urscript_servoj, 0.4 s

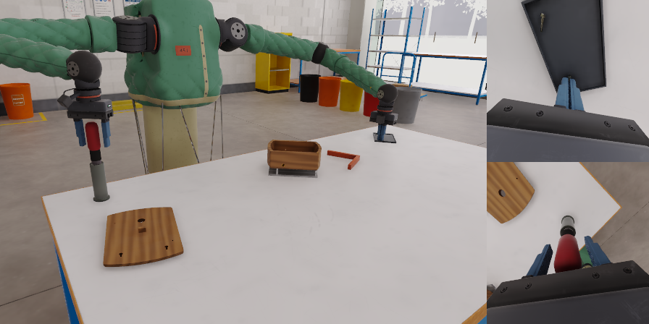R joints 77 89 -87 127 -96 82 -103, 531 -510 178, 0 0 -100, -64 -77 0, 62. L joints 17 81 -35 93 -100 73 111, 608 742 15, -1 1 -100, 98 22 -1, 2. Torso joints 678. Camera 1578 -705 477, -78 53 -34, 56 83 1
servoj([1.3505, 1.5611, -1.5212, 2.2124, -1.6818, 1.4324, -1.7918]) # right
rq_move(110) # right
servoj([0.3000, 1.4177, -0.6105, 1.6249, -1.7395, 1.2758, 1.9367]) # left
rq_move(251) # left
set_torso([0.678])

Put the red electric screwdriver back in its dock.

servoj([1.3848, 1.5730, -1.4621, 2.2238, -1.6242, 1.5060, -1.7981]) # right
servoj([0.3135, 1.4460, -0.5962, 1.6472, -1.7148, 1.3026, 1.9404]) # left
rq_move(254) # left
